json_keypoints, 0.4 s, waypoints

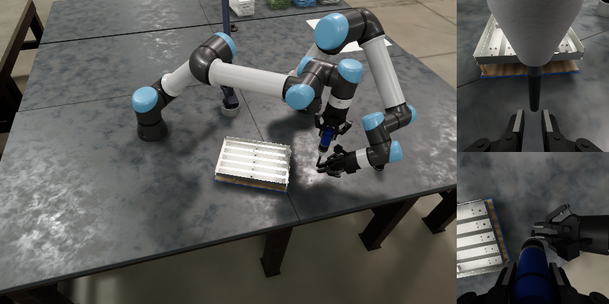R 520 246 264, 1 -1 -100, 61 79 0, 38. L 535 266 72, -39 -69 -60, -87 50 0, 20. Camera 1227 -321 1076, -65 16 -74, 24 97 0
{"right": {"points": [519.4, 247.1, 384.2, 502.7, 223.1, 264.3, 537.7, 269.0, 264.1]}, "left": {"points": [581.9, 349.6, 144.7, 517.2, 276.3, 72.4, 552.0, 256.3, 72.6]}}

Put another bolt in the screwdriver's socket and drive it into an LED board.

{"right": {"points": [519.8, 247.0, 393.0, 514.4, 238.0, 273.0, 526.7, 254.1, 273.0]}, "left": {"points": [581.2, 349.5, 145.7, 524.4, 271.9, 73.0, 543.9, 260.7, 73.2]}}
